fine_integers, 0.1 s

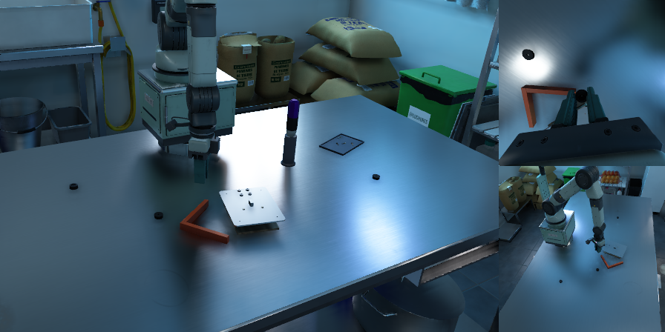R 354 -117 79, 0 0 -100, -78 63 0, 22. Camera 1451 -645 749, -75 47 -46, 50 86 6
35370,-11736,7875,13578,-28315,72,2186

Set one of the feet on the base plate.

37868,-7426,8354,12986,-28624,16,1615
